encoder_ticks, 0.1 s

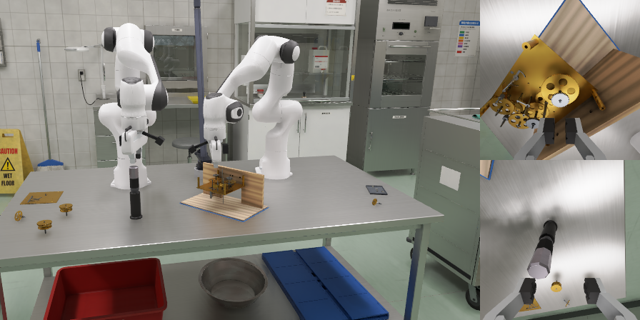R joints -14 -12 16 145 5 46 -72, 500 -339 249, 0 0 -100, 95 -32 0, 52. L joints -2 12 51 134 -15 41 -39, 395 -21 177, -1 3 -100, -99 14 1, 11. Camera 2079 -364 663, -93 25 -26, 25 97 2
1893,1910,2233,3700,2106,2575,1224,52,2023,2180,2625,3573,1881,2514,1610,11

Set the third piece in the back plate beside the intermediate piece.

1890,1911,2231,3698,2106,2579,1227,12,2018,2174,2626,3576,1887,2515,1605,11
